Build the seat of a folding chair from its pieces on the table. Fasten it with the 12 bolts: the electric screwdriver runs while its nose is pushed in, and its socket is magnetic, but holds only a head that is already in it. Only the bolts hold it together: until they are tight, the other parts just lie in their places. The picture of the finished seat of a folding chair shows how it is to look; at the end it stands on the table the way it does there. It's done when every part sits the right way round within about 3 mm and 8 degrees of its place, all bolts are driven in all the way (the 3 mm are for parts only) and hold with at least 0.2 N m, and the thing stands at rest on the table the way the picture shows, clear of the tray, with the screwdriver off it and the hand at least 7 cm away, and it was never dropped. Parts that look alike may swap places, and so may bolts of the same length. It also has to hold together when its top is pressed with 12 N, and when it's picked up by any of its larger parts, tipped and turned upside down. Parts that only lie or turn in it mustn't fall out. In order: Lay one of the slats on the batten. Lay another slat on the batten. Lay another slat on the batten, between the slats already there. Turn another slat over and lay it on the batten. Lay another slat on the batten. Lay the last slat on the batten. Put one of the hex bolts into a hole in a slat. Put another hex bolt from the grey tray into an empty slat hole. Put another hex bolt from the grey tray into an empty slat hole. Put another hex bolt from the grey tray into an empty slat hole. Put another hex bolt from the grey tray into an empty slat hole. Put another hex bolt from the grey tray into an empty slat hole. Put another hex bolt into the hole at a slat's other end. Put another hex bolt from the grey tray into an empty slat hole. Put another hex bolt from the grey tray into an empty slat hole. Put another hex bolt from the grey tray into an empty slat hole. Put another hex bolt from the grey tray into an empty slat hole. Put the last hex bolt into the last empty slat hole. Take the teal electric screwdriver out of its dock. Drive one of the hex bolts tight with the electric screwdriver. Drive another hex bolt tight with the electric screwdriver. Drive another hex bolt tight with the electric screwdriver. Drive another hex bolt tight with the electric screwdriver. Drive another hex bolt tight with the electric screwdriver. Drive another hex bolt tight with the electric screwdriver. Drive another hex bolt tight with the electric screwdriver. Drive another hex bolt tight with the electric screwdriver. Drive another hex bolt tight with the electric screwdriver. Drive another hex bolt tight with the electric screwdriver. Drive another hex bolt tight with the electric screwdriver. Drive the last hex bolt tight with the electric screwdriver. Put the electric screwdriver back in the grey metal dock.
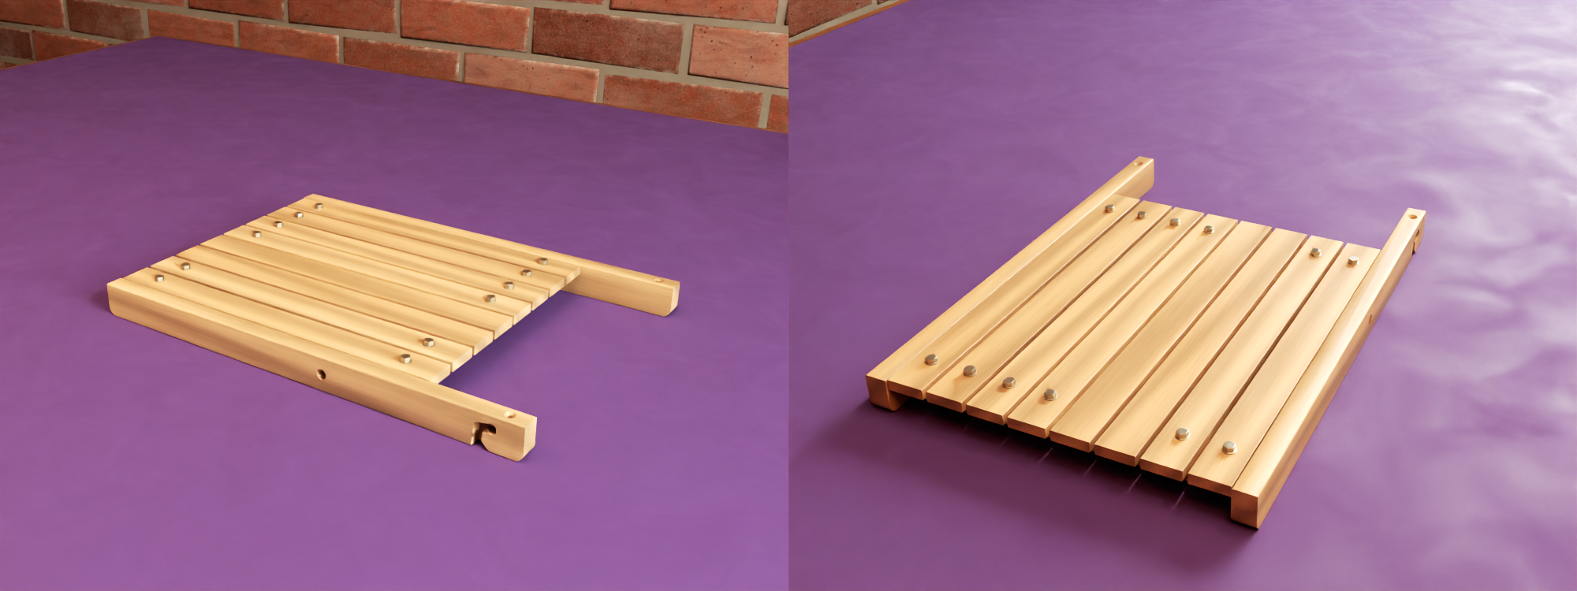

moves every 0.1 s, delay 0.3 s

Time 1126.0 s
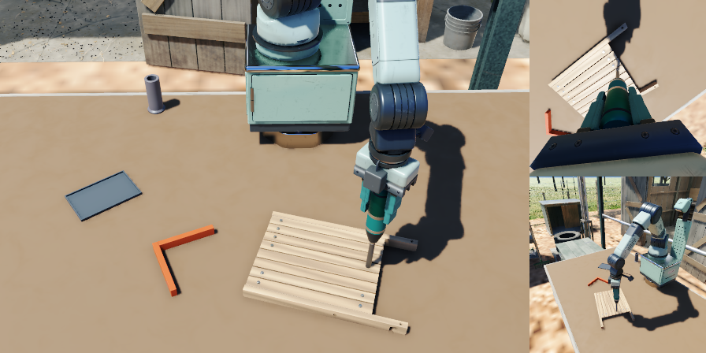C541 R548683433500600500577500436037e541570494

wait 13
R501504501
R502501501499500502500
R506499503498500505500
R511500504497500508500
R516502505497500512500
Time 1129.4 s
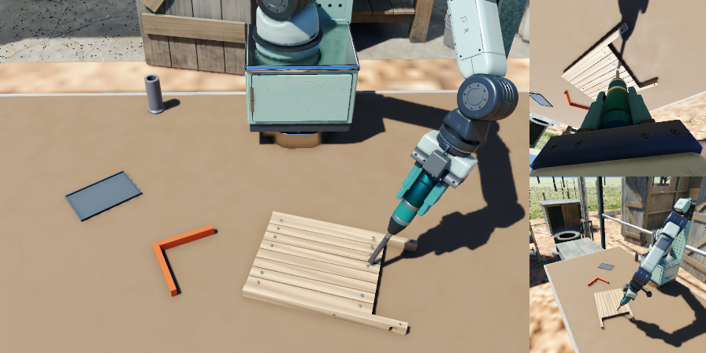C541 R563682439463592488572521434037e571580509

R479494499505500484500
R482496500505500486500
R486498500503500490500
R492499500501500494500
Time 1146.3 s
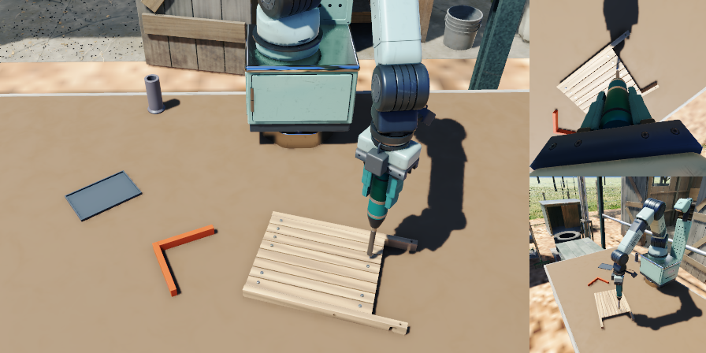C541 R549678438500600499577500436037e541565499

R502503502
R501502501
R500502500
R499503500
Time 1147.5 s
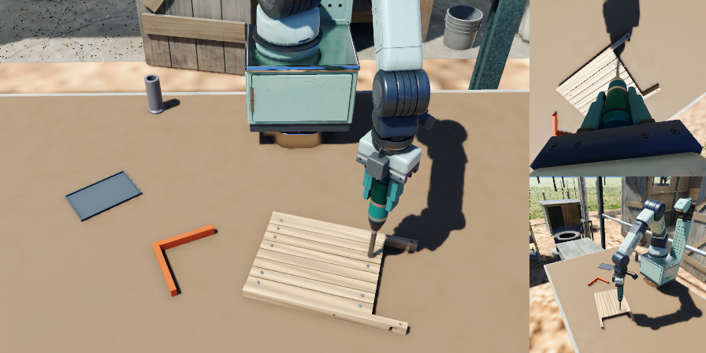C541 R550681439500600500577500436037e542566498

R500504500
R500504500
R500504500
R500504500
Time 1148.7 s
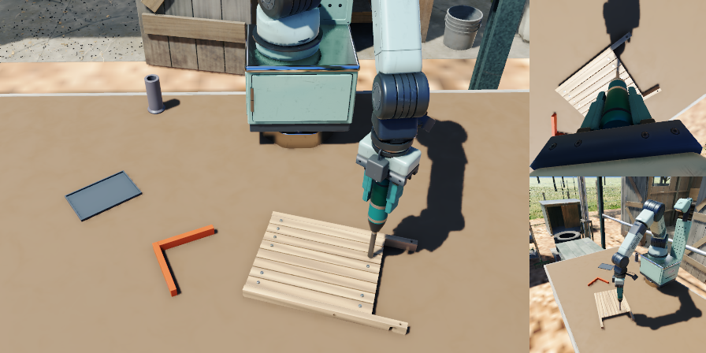C541 R550682439500600500577500436037e542567497

hold
R500504500
hold
R500504500
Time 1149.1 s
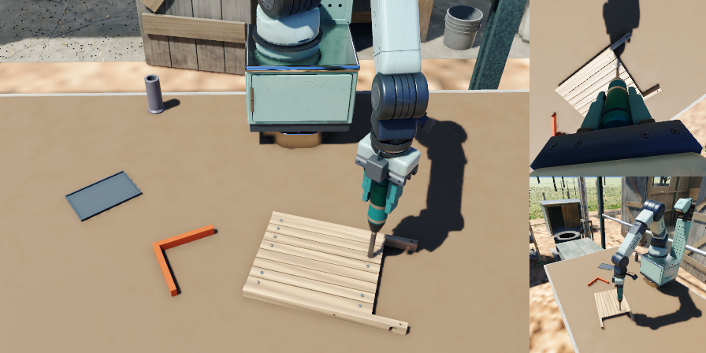C541 R550682439500600500577500436037e542567497

hold
hold
R500504500
hold
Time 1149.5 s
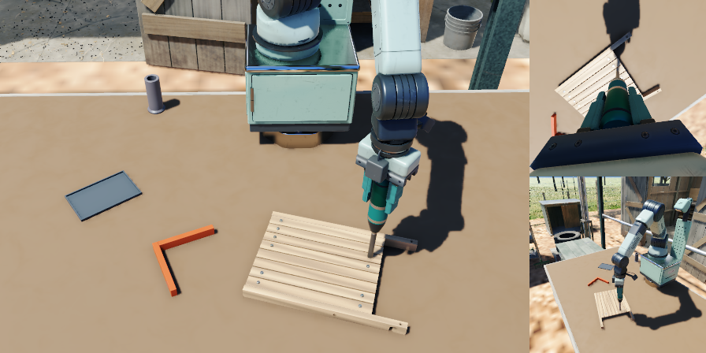C541 R550682439500600500577500436037e542567497

R500505500
hold
hold
R499505501
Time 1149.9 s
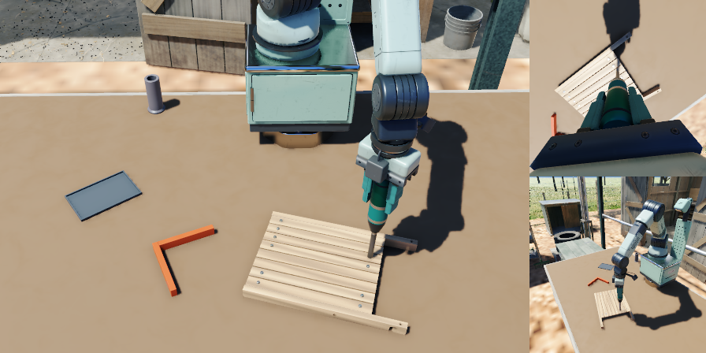C541 R550682439500600500577500436037e542567497

hold
hold
hold
R500505500
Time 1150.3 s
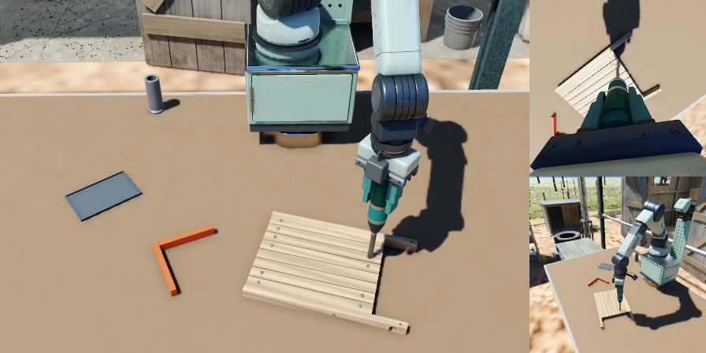C541 R550682439500600500577500436037e542567497

hold
hold
R500505501
hold
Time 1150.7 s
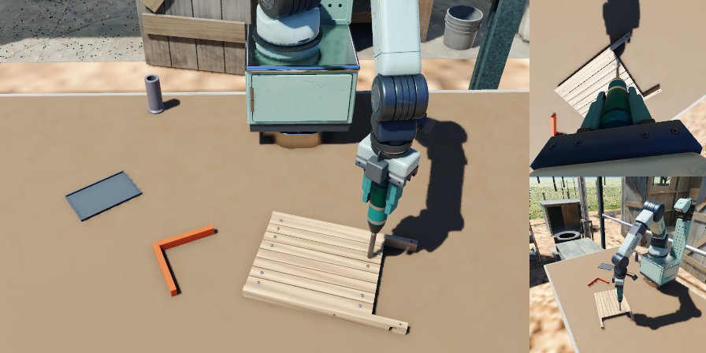C541 R550683439500600500577500436037e542567497

hold
hold
hold
hold
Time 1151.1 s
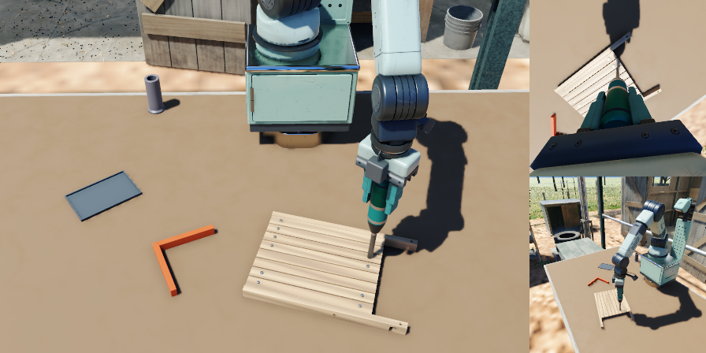C541 R550683439500600500577500436037e542567497

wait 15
R501503501
R502501501499500502500
R506499503498500505500
R512500504497500508500
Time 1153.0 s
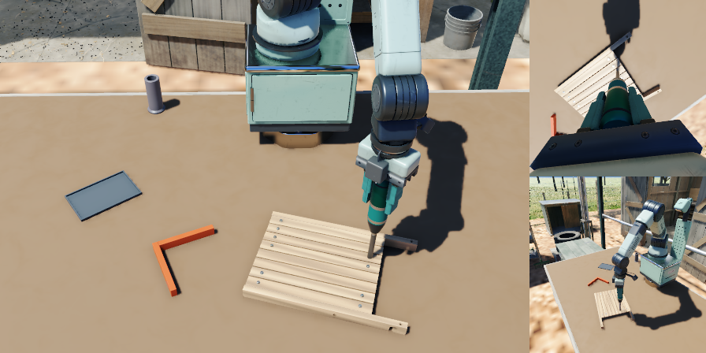C541 R550683439500600500577500436037e542567497

R516502506496500512500
R519504507496500514500
R520505508495500515500
R520507508495500515500e544522521
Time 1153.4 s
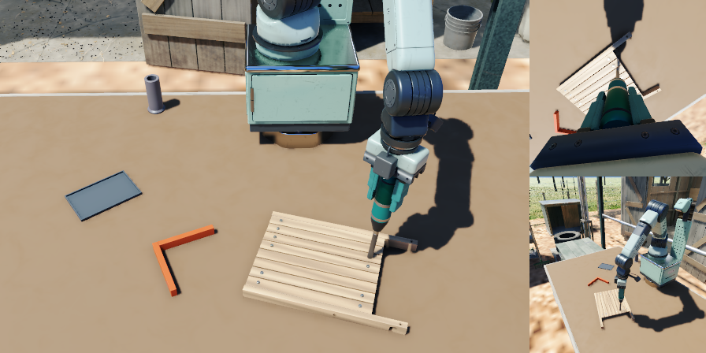C541 R553682440492600497577504436037e548567500

R519508507496500514500
R517508506496500512500
R513506505497500509500
R509503503498500505500
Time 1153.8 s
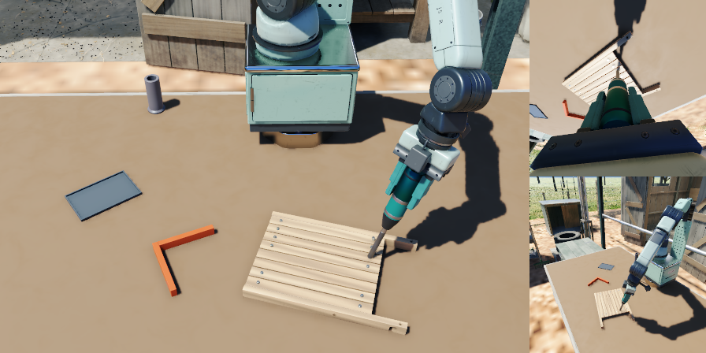C541 R562683443470595489574516435037e567574510

R504499502
R501494500
R498492499501500498500
R496491499501500497500
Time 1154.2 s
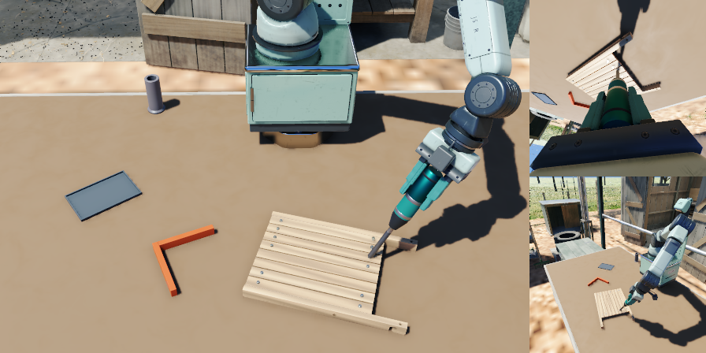C541 R567686445455588484571524434037e578583516

R491490498502500493500
R486488498504500489500
R482486497506500486500
R480487498506500484500
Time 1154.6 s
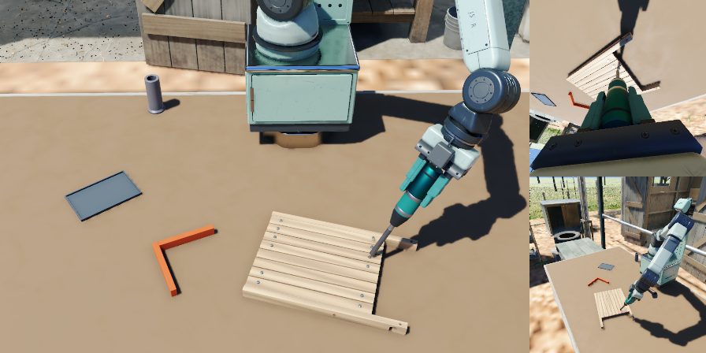C541 R567683445458590485572522434037e576579515

R479491499505501483500
R478495499505500484500
R480498499505500486500
R486499500504500490500
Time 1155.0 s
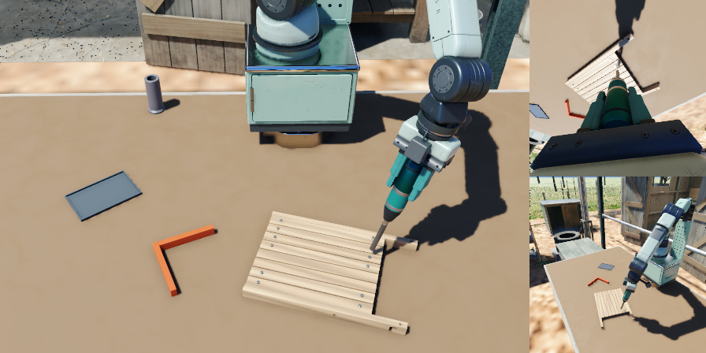C541 R559678444477597492575512435037e560569509

R492499500502500494500
R497499500
hold
hold
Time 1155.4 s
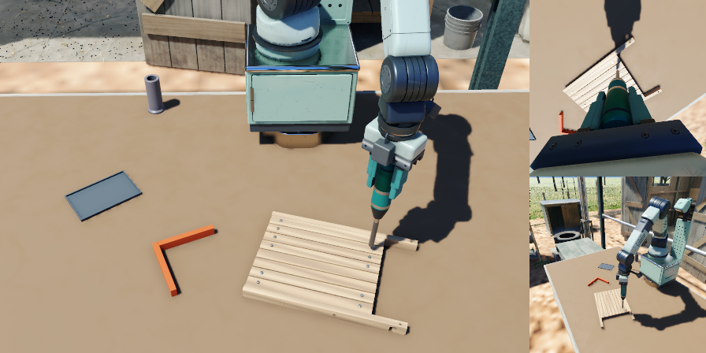C541 R551678444498600499577501436037e544563503

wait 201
R500499500
hold
R501500501
R502501502
R502502502
R502503502
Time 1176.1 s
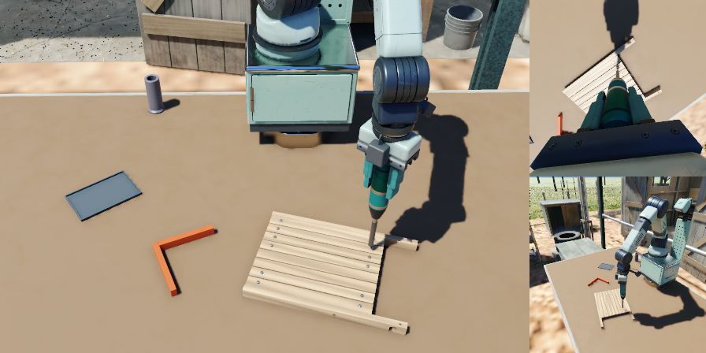C541 R550678444500600500577500436037e543563503

R502503502
R501503501
R500502500
R499502500
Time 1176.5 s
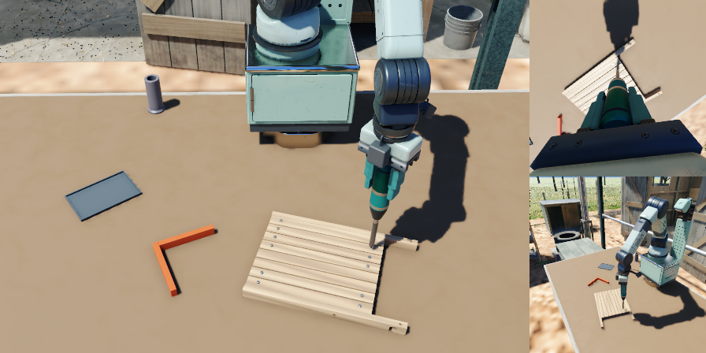C541 R551679445500600500577500436037e543563502

R499503500
R500503500
R500503500
R499504501
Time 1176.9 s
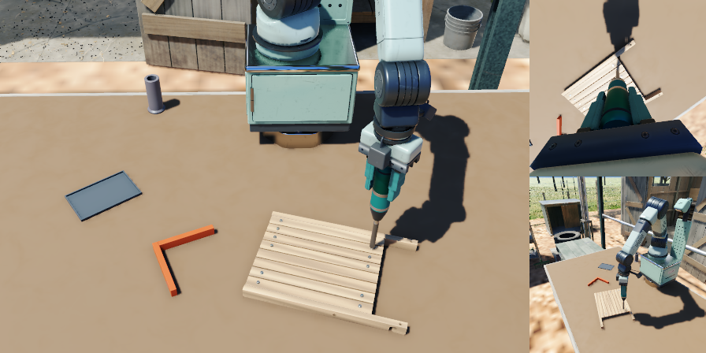C541 R551680445500600500577500436037e543564502

R499504501
R500503500
R500504500
hold
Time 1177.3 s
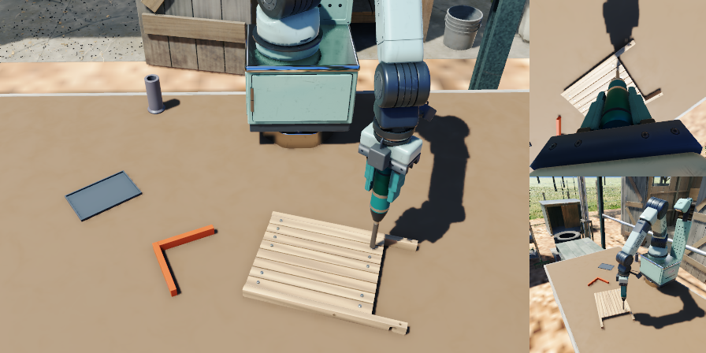C541 R551681445500600500577500436037e543564502

hold
R500504500
hold
hold
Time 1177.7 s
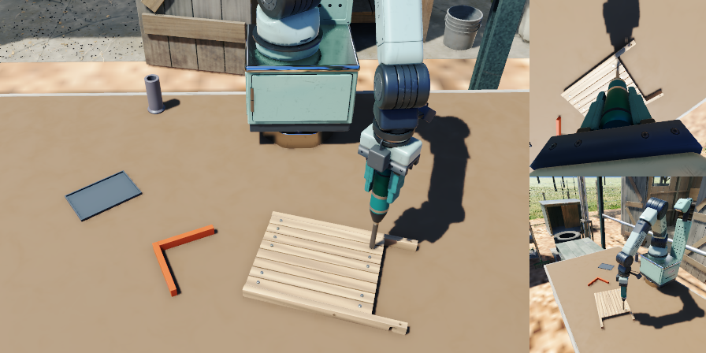C541 R551681445500600500577500436037e544564501

R499504500
hold
hold
R500504500
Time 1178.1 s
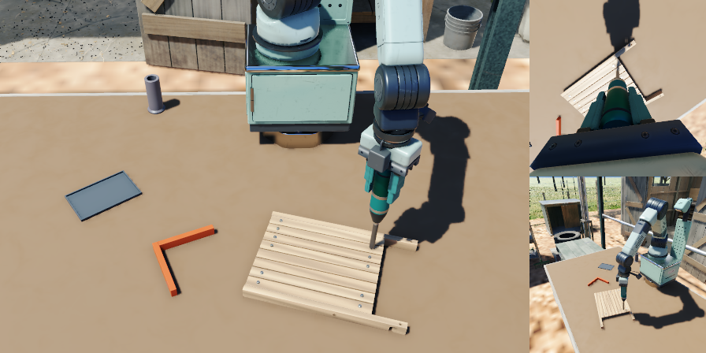C541 R552681445500600500577500436037e544564501

hold
hold
hold
hold
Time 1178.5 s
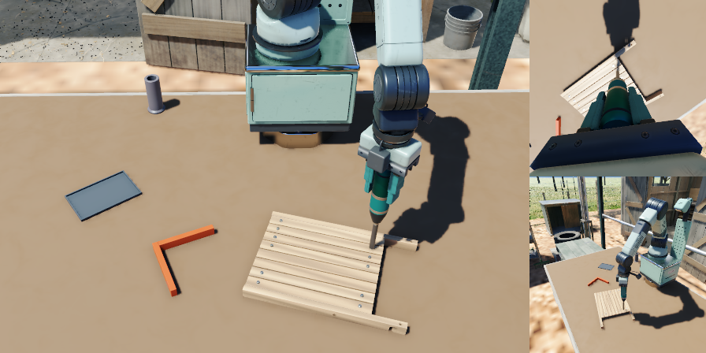C541 R551682445500600500577500436037e544565501

R500504501
hold
hold
hold
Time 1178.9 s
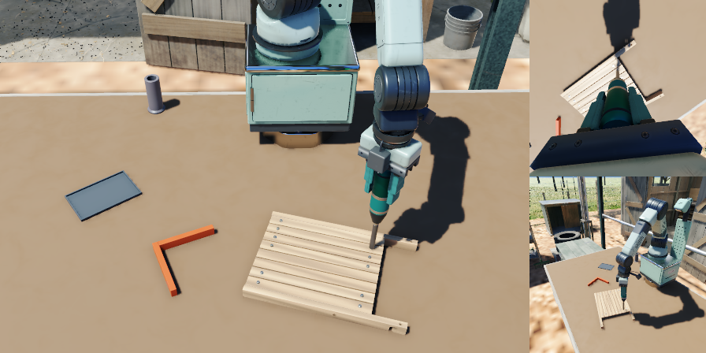C541 R551682445500600500577500436037e544565501

R499504500
hold
hold
R500504500
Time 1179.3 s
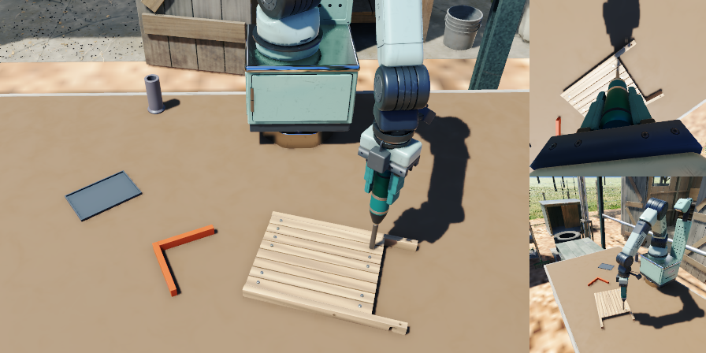C541 R552682445500600500577500436037e544565501

hold
hold
R499504500
hold
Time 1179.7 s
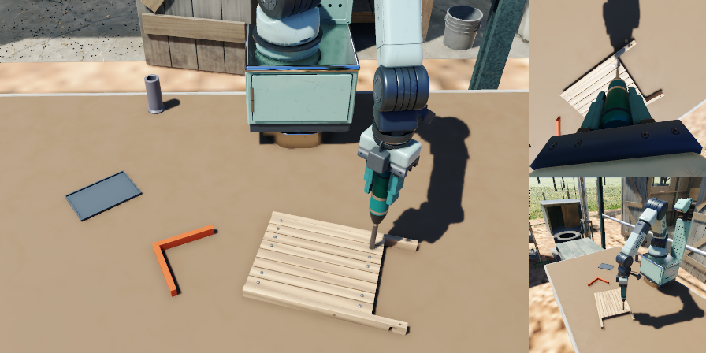C541 R551682445500600500577500436037e544565501

hold
R500504501
hold
R500504501
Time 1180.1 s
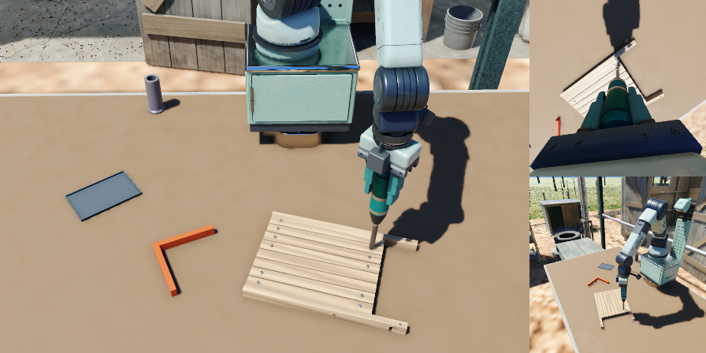C541 R551682445500600500577500436037e544565501

hold
hold
hold
R500505500
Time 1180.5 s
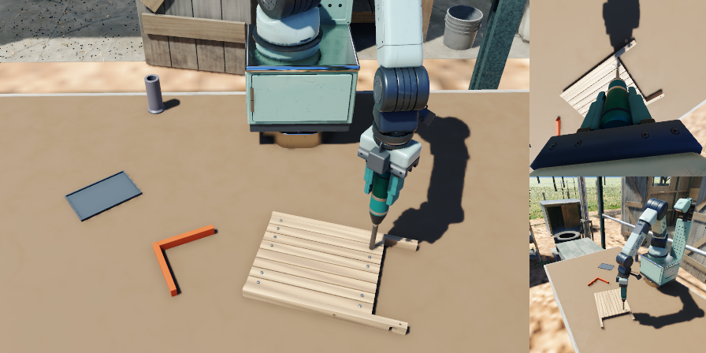C541 R551683445500600500577500436037e544565501

hold
hold
hold
hold
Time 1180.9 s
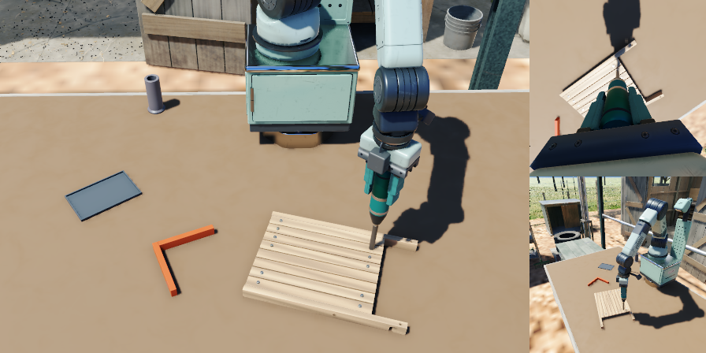C541 R552683445500600500577500437037e544565501

hold
hold
hold
hold
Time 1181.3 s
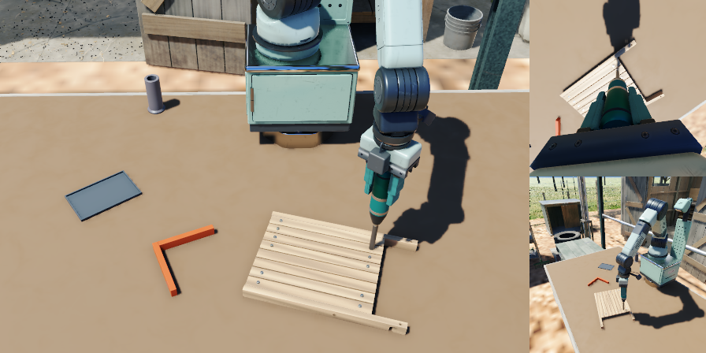C541 R552683445500600500577500436037e544565501

hold
hold
hold
hold
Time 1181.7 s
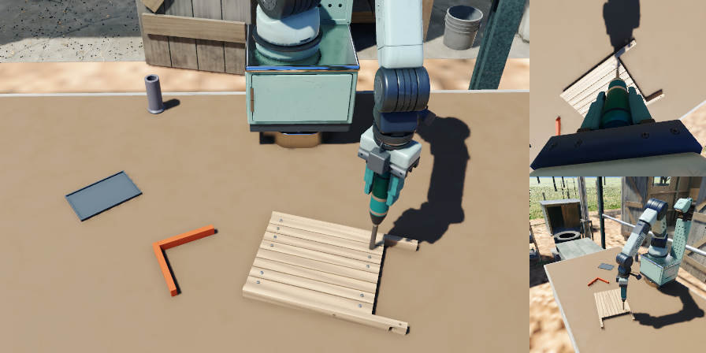C541 R552683445500600500577500436037e544565501

hold
hold
hold
hold
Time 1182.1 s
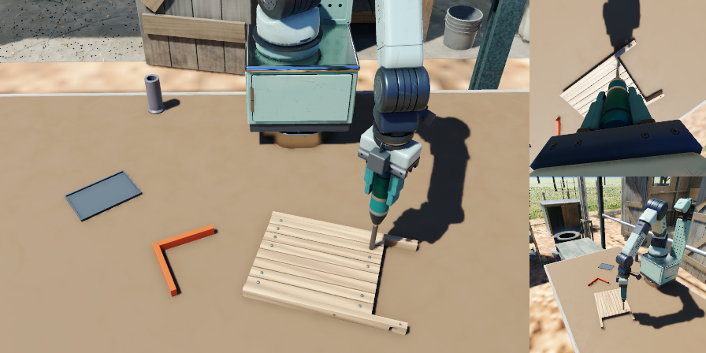C541 R552683445500600500577500436037e544565501

hold
hold
R501504501
R503501502499500502500
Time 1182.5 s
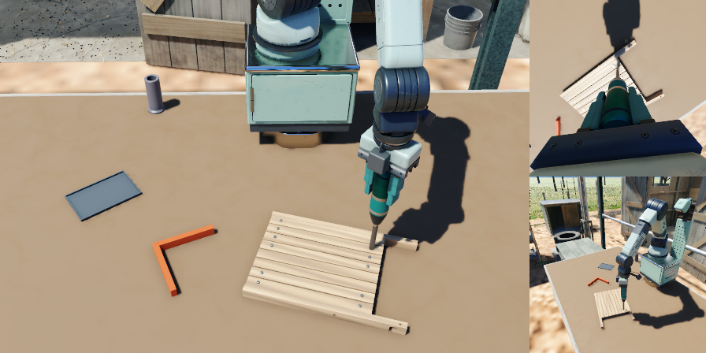C541 R552683445500600500577500436037e544565501

R507499503498500504500
R512500505497500508500
R516502506496500511500
R519504507495500513500
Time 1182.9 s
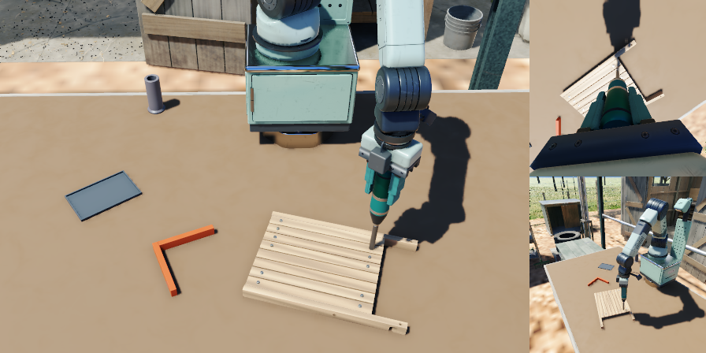C541 R552682445498600499577501436037e545565501

R520505508495500514500
R521506508495500515500
R520507508495500514500
R517507507495500511500
